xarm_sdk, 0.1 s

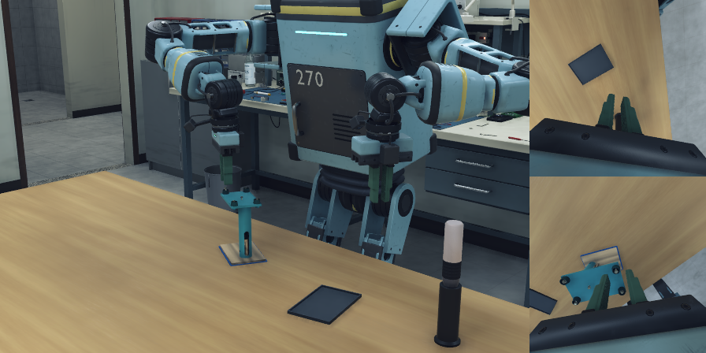R 363 -80 180, 0 0 -100, -50 -87 0, 29. L 362 384 231, -2 -3 -100, -88 48 0, 13. Base. Camera 1469 1200 650, -67 -69 -27, -72 70 -1
right.set_servo_cartesian([363.3, -80.0, 180.3, -180.0, 0.2, -30.0])
right.set_gripper_position(225)
left.set_servo_cartesian([361.8, 384.4, 231.4, -179.9, -2.2, -118.7])
left.set_gripper_position(101)
base.move(0.0, 0.0, 0.0)

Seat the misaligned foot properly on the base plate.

right.set_servo_cartesian([363.3, -80.1, 180.2, -180.0, 0.2, -30.0])
left.set_servo_cartesian([366.4, 397.8, 231.3, -180.0, -0.4, -119.7])
base.move(-0.1, 0.1, 0.0)
